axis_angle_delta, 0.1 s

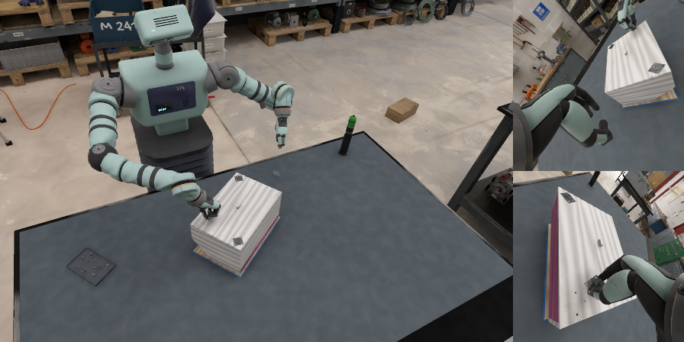R 562 -25 186, -2 -14 -99, 19 97 -15, 0, tips 14 34 103, 14 45 104, 6 38 53. L 390 335 271, 0 0 -100, -94 34 0, 12, tips 14 -22 91, 15 -57 92, 5 -36 62. Base. Camera 1309 -251 1151, -64 34 -69, 43 90 5

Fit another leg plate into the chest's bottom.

right position: 0.0 0.1 -1.0; rotation: 0.70 -0.38 -0.60 0.1; thumb: 0.1 0.9 -0.4; index: 0.1 -1.0 -0.4; middle: 0.0 0.0 0.0
left position: 0.0 0.0 0.0; rotation: 1.00 0.06 -0.04 0.1; gripper: 1.1; thumb: 0.0 -0.1 0.0; index: -0.1 -0.1 0.0; middle: 0.0 0.0 0.0
